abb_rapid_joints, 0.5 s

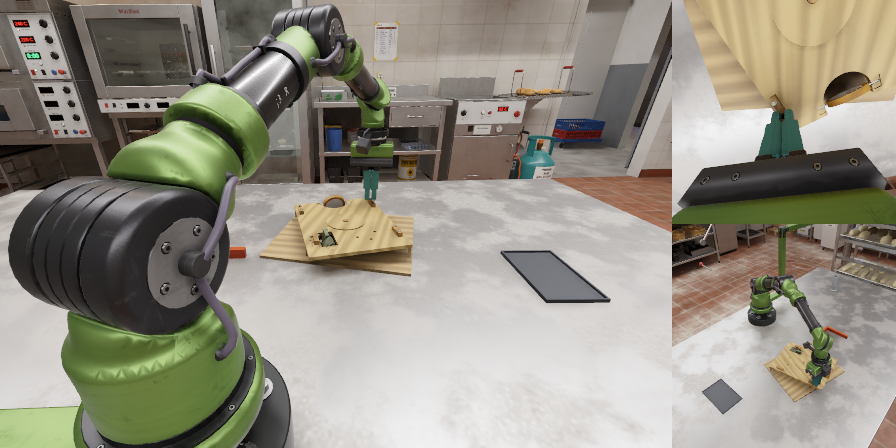R joints 22 59 -2 50 -23 84 -39, 538 -226 58, 0 0 -100, 16 99 0, 5. Camera -174 -122 314, 90 -2 -43, -3 -100 -1
MoveAbsJ [22.0,59.3,-1.7,49.7,-22.9,84.1,-38.7], vmax, fine, tool0;
g_MoveTo 5.0;

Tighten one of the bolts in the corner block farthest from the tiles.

MoveAbsJ [18.9,59.8,-10.4,49.4,-15.3,84.8,2.7], vmax, fine, tool0;
g_MoveTo 6.4;
